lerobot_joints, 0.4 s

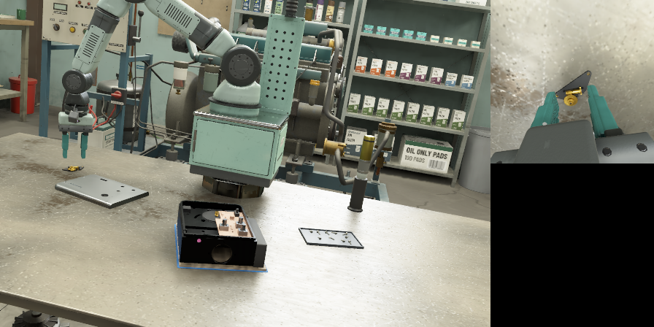R joints 74 54 -2 105 4 21 66, 114 -483 49, 0 0 -100, -57 82 0, 42. Camera 1536 284 501, -95 -16 -26, -20 97 14
{"j1.pos": 74.3, "j2.pos": 54.4, "j3.pos": -2.0, "j4.pos": 105.0, "j5.pos": 4.5, "j6.pos": 20.7, "j7.pos": 65.6, "grip.pos": 45}

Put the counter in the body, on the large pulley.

{"j1.pos": 74.2, "j2.pos": 56.5, "j3.pos": -2.1, "j4.pos": 104.2, "j5.pos": 5.0, "j6.pos": 19.4, "j7.pos": 65.8, "grip.pos": 45}
